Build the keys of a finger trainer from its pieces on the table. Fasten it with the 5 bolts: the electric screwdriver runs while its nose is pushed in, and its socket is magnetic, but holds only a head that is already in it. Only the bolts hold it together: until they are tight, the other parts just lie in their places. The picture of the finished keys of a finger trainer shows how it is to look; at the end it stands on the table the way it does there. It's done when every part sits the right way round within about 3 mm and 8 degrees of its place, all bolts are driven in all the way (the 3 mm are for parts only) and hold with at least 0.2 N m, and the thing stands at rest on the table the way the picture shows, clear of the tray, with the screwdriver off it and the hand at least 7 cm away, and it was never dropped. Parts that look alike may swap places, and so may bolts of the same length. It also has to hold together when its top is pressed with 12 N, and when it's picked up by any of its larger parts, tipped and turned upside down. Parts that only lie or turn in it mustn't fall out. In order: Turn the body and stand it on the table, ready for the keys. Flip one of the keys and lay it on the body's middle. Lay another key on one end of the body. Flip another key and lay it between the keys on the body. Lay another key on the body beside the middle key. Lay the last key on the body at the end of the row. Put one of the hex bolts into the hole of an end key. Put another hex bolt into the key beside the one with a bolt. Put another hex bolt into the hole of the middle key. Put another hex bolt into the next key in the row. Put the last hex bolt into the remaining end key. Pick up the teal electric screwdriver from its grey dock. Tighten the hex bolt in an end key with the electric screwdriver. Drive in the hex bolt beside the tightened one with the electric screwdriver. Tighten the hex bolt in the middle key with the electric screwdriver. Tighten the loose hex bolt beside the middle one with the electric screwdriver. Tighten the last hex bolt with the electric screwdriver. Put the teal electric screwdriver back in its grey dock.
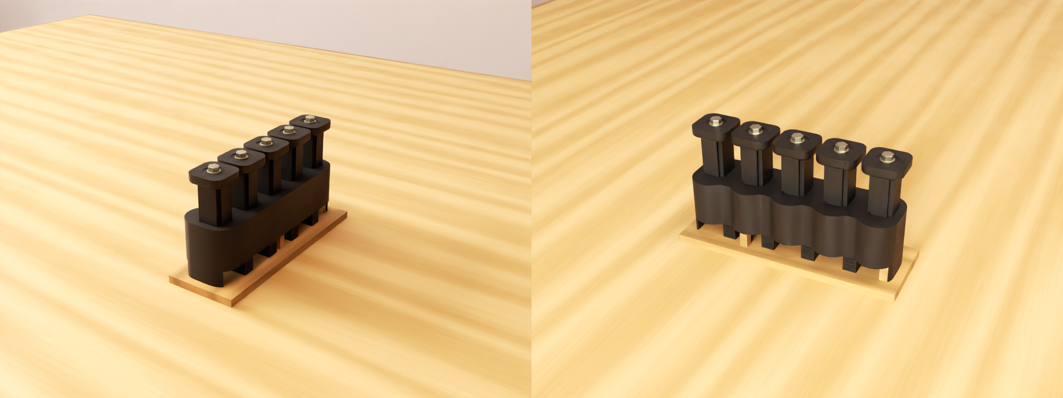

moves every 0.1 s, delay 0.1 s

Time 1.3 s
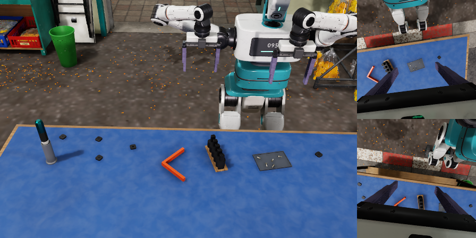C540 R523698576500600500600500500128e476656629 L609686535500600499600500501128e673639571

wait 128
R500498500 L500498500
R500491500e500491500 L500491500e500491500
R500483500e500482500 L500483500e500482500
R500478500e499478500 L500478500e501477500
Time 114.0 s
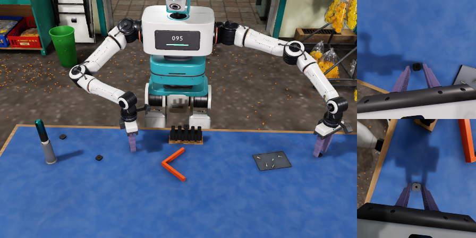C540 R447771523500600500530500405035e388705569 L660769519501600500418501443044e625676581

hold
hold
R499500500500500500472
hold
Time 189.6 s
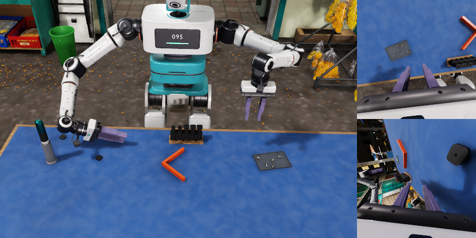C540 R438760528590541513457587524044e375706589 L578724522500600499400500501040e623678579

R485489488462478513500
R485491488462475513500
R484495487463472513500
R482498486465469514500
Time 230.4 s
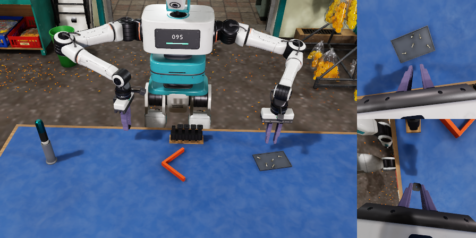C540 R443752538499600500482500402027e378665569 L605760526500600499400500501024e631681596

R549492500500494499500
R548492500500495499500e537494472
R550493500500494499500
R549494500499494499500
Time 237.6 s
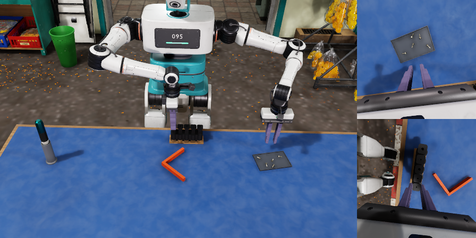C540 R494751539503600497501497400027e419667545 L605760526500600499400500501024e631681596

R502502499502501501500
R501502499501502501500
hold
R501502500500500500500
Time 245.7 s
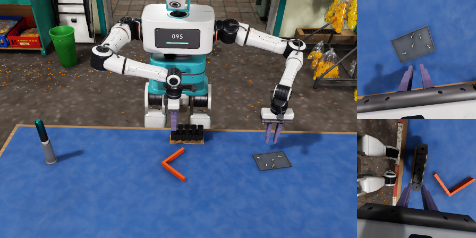C540 R494751539500600500501500400038e421667544 L605760526500600499400500501024e631681596

hold
R500499500
R500496500 L501501498500507500500
R500491500500500500538 L502503495500517500500
R499488500500500496500 L504505490500531500500
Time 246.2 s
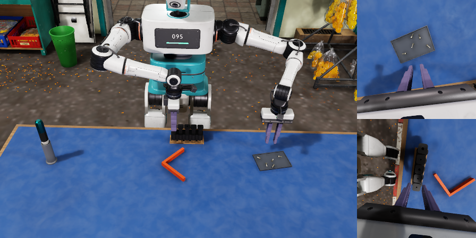C540 R494751539500600500501500400038e421667544 L605760526500600499400500505024e631681596

R498488500500500491500 L507506486500544500500
R496496499500500482500 L507506484500550500500
R493506500500500472500 L507507484500552500500
R491511500500500466500 L506508484499552500500
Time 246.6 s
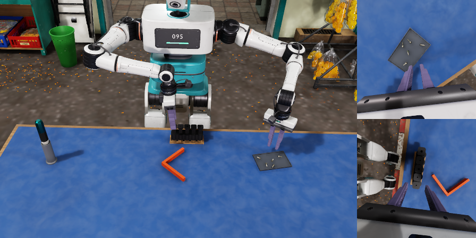C540 R494747539515599500501500400070e410668547 L608763521500600499421500561024e629684592

R491512501500500464500 L506507484499553500500
R492511501500500466500 L506506487500544499500
R492510500499500469500 L504504492500530499500
R493509498499501473500 L503502495500517500500
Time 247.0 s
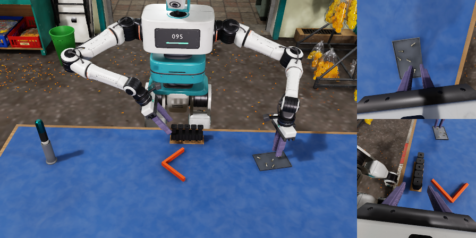C540 R490752539562578501501501400076e381684568 L610766514500600500484500599024e626686587

R494507498499501480500 L501501498499507500500
R496504499499500488500
R499502500 L501500500500500500500
R500501500500500499500 L501500500
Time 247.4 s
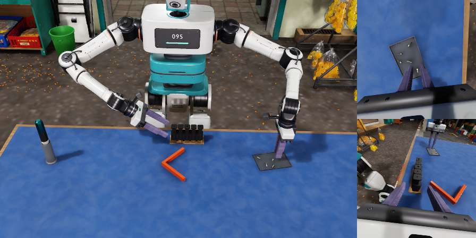C540 R487755538583556500500500400076e374695582 L611766513500600499500501600024e626687586

R501500500
hold
hold
hold
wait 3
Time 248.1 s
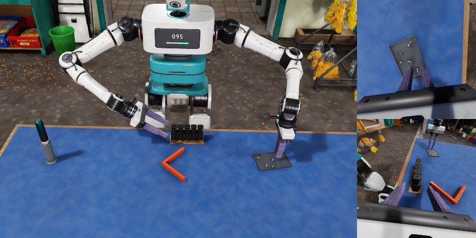C540 R487755538584555500500500400076e374695582 L611766513500600500500500600024e626687586

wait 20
R502501500
R507504500
R514509500500500500480
R521513500e513508486
R525516499
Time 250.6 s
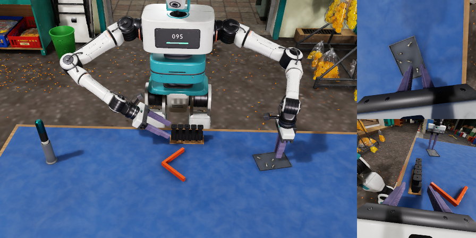C540 R490757538584555500500500400076e376697580 L611766513500600500500500600024e626687586

R526517499
R523516500
R517512500
R510508499
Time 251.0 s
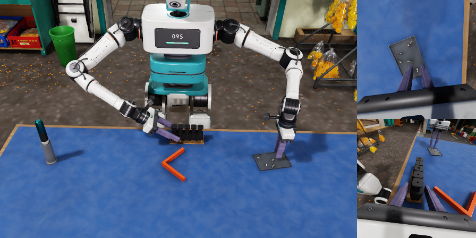C540 R501764538584555501501500400056e384702573 L611766513500600500500500600024e626687586

R505503500
hold
hold
R499500500500500500460
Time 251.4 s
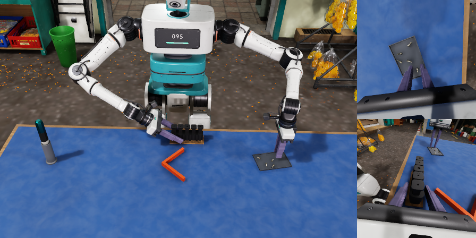C540 R504766538584555500500500400056e386703572 L611766513500600500500500600024e625687586

R499500500500500500460
R500500500500500500460
hold
hold
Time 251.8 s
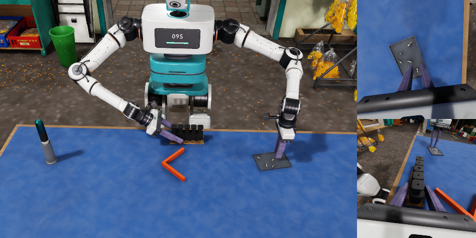C540 R504766538584555500500500400047e386703572 L611766513500600500500500600024e625687586

R500500500500499500460
hold
hold
hold
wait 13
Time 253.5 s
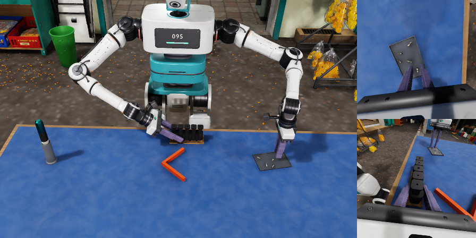C540 R504766538584555501501500400041e386703572 L611766513500600500500500600024e626687586

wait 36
L500500500500500500493
L500501500
L501503501
L501504501500501500500
L501505501
L501505500500501500500
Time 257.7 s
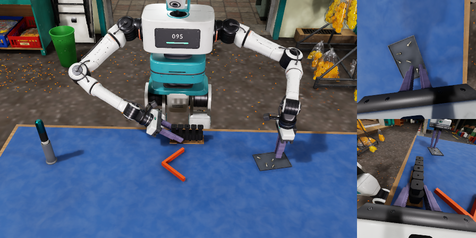C540 R504766538584555501501500400041e386703572 L611768513500600500501500600017e626687586

L501505499
L500504500500501500500
L500504500
L500504500
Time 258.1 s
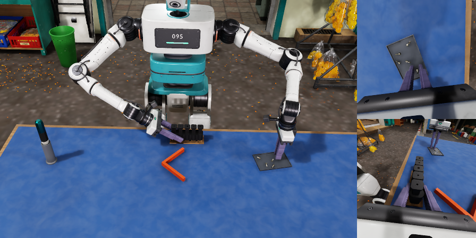C540 R504766538584555501501500400041e386703572 L611770513500600500502500600017e625687586

L500504499
L500504499
L500500500
hold
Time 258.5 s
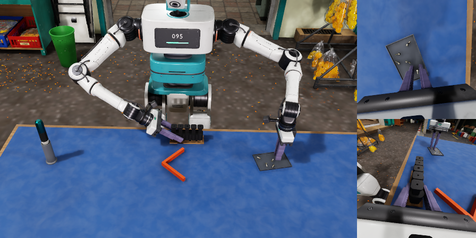C540 R504766538584555501501500400041e386703572 L611771513500600500502500600018e625688585

hold
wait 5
L500499500
L500499500500500500492
hold
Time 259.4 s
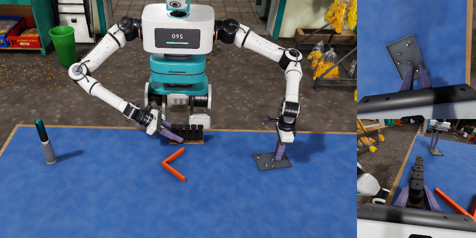C540 R504766538584555501501500400041e386703572 L611770513500600500502500600017e625688586

hold
hold
L500500500500500500495
L500500500500500500495
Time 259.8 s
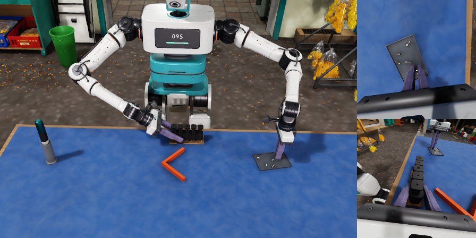C540 R504766538584555501501500400041e386703572 L611770513500600500502500600009e625688586

L500498500
L500494500
L500491500
L500489500
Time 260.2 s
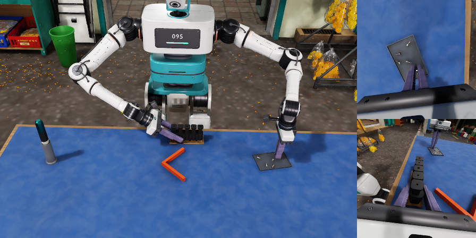C540 R504766538584555501501500400041e386703572 L611768513500600500502500600008e625687586

L500491500
L500495500
hold
hold
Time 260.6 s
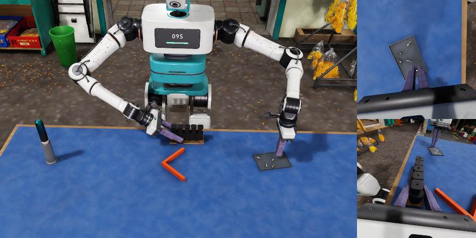C540 R504766538584555501501500400041e386703572 L611765513500600500502500600008e626686586

hold
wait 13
L496495501501501501500
L490488502502502504500
L482480504503502507500
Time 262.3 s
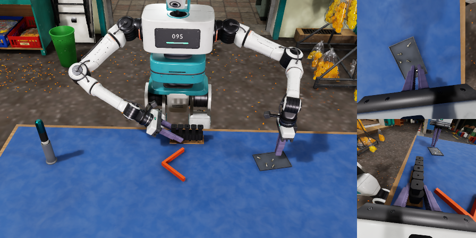C540 R504766538584555501501500400041e386703572 L610764513498600501503499600008e626686586

L476473506505503510500
L470467508506504513500
L465463509507504515500
L465462509507505515500
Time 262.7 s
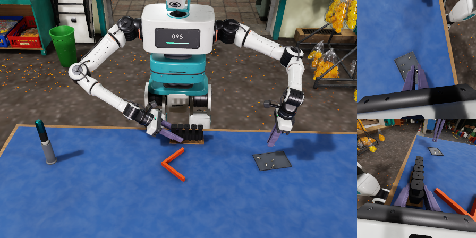C540 R504766538584555501501500400041e386703572 L598751516482598508509494599008e625684585

L466462508506505515500
L463468510506504516500
L459477512506504516500
L455487512505504515500
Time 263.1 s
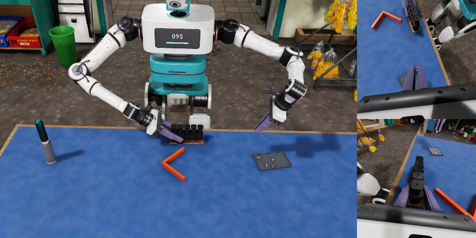C540 R504766538584555501501500400041e386703572 L582736520460590518518489598008e624683581

L453495512505504514500
L451499512505504515500
L449500512504503516500
L449500513504503516500
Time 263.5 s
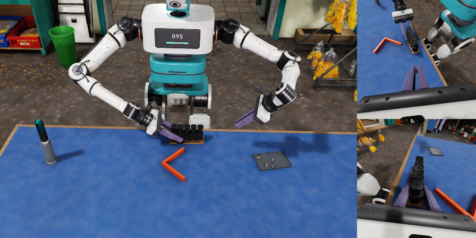C540 R504766538584555501501500400041e386703572 L560734525443578527527487595008e621687578

L449500513504503516500e492513496
L450500513504503515500
L453500513503502515500
L452501512503502516500
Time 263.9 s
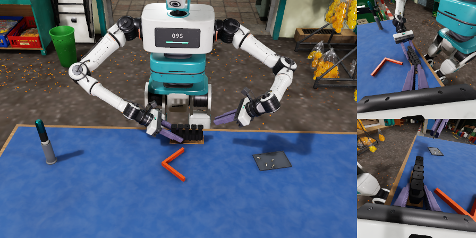C540 R504766538584555501501500400041e386703572 L537734530428561533534489593008e617693576

L449502511503502516500
L448504511503502516500
L450507511503501516500
L453509511503501515500
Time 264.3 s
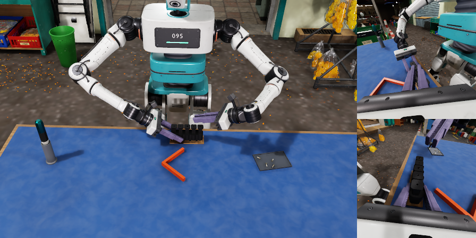C540 R504766538584555501501500400041e386703572 L515735535417540538540494592008e610704574

L455510511503501515500
L463512509502500511500
L473513508501500507500
L484511506
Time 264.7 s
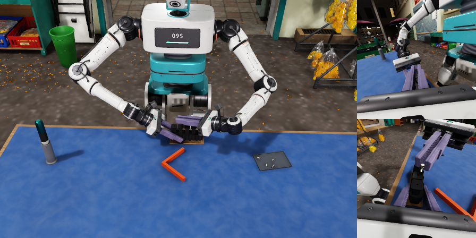C540 R504766538584555501501500400041e386703572 L497740539411521541541499591008e599716573

L492508504
L497505502
hold
hold
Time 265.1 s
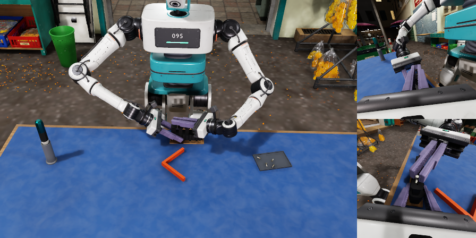C540 R504766538584555501501500400041e386703572 L493743540411520541541500591008e596719573

hold
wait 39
L501501499
L501502498
L501501498
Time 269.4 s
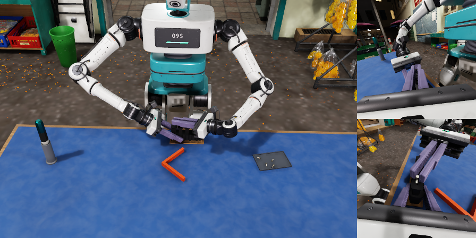C540 R504766538584555501501500400041e386703572 L494743540411520541542500591008e596719573

L500502499
L500503499e501499498
L500504500
L501504500
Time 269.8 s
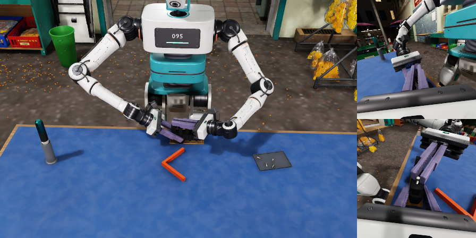C540 R504766538584555501501500400041e386703572 L494744539411520541542500591008e596719573

L500505501
L500506500
L500500500500500500500
hold
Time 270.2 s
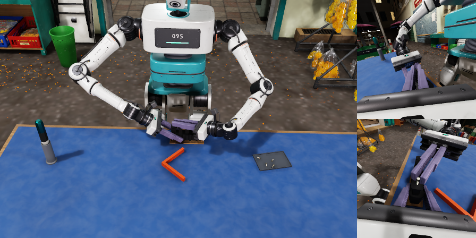C540 R504766538584555501501500400041e386703572 L494745539411519541542500591008e596719573

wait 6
L500501500
L500502500
hold
hold
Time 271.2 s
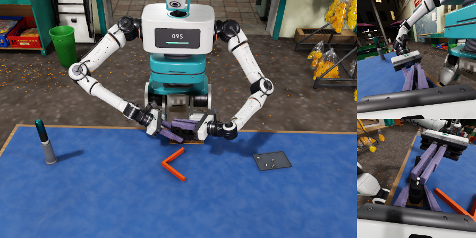C540 R504766538584555501501500400041e386703572 L494745539411519541542500591008e596719573

L500503500
hold
hold
hold
hold
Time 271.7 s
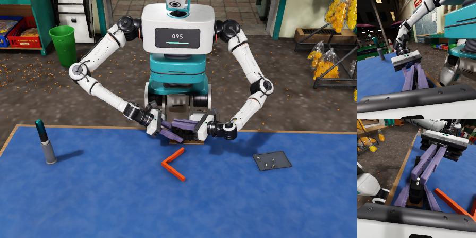C540 R504766538584555501501500400041e386703572 L494745539411519541542500591008e596719573

hold
L500501500
L500502500
L500503500
L500503500
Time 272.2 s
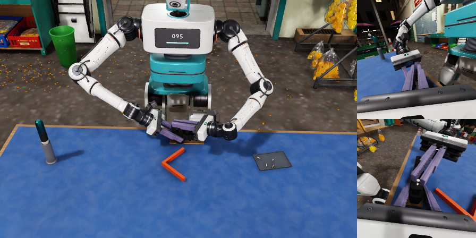C540 R504766538584555501501500400041e386703572 L494746539411520541542500591008e596719573

L500502500
L500502500
L500503500
hold
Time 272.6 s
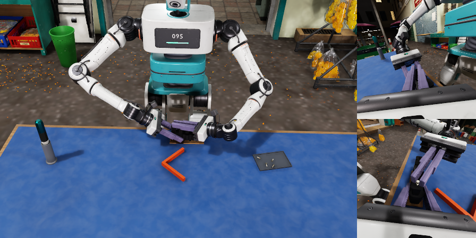C540 R504766538584555501501500400041e386703572 L493747539411519541542500591008e595720573

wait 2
L501503501
hold
L501502500
L500502499
L500502500
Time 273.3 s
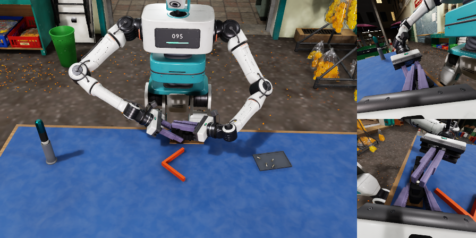C540 R504766538584555501501500400041e386703572 L493747539411519541541500591008e595720573

L500503501
L500502501
L500502502
hold
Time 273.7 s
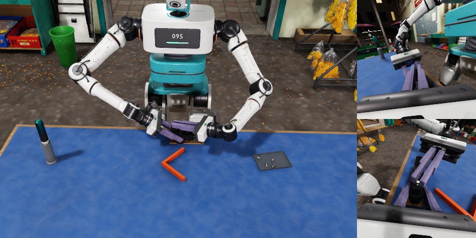C540 R504766538584555501501500400041e386703572 L493747539411519541541500591008e595720573

L501502502
L502503502
L502503501
hold
L503503500
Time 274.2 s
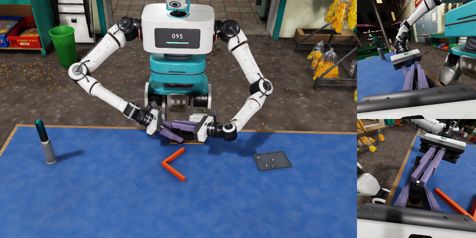C540 R504766538584555501501500400041e386703572 L493747539410519540541500591008e595720573

L503502499
L502503499
L502503498
hold
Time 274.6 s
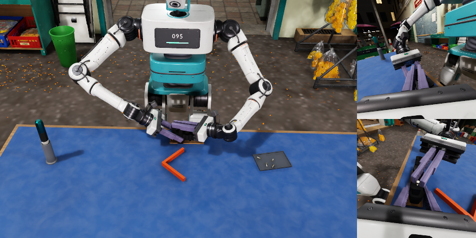C540 R504766538584555501501500400041e386703572 L493747539411518541542500591008e595720573

L501502498
L500502497
hold
L499503498
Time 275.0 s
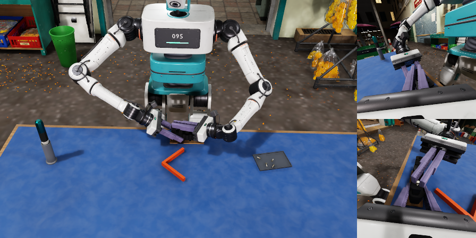C540 R504766538584555501501500400041e386703572 L493747539411519542542500591008e594720573

L499502499
L498502499
L498502500
L498502501
L498502502
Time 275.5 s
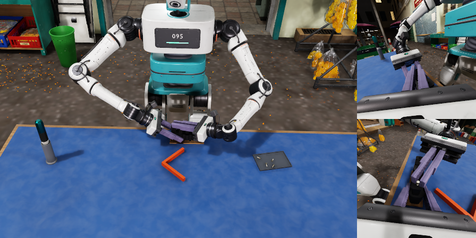C540 R504766538584555501501500400041e386703572 L493747539411519541542500591008e595720573

hold
L498502503
L499502504
L500502504
